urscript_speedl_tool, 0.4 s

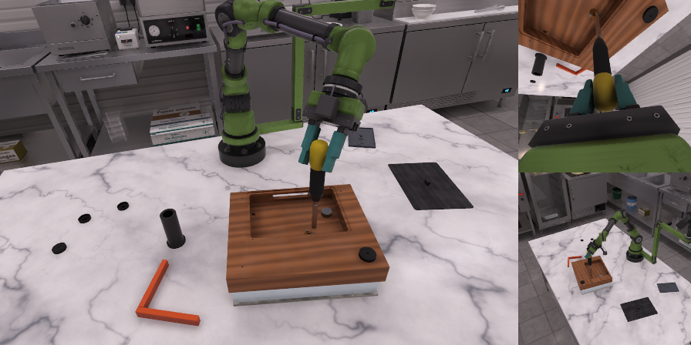R 90 320 474, -35 82 -46, 80 1 -60, 38. Camera 592, -3 58 81, 100 5 0

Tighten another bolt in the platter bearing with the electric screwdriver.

speedl(in_tool([0.008, 0.003, 0.018, 0.00, 0.00, 0.00]), a=5)
rq_move(255)
